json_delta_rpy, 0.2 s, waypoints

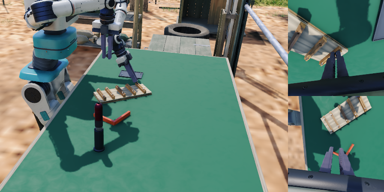R 400 -259 1047, 0 1 -100, 99 -11 0, 18. L 509 -5 816, 51 -5 -86, 9 100 0, 6. Base. Camera 729 -1654 1598, -9 88 -47, 99 13 6

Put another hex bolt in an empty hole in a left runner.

{"right": {"position": {"x": 0.3, "y": 0.2, "z": -0.1}}, "left": {"position": {"x": 0.0, "y": 0.0, "z": -3.0}, "grip": 0.00}}
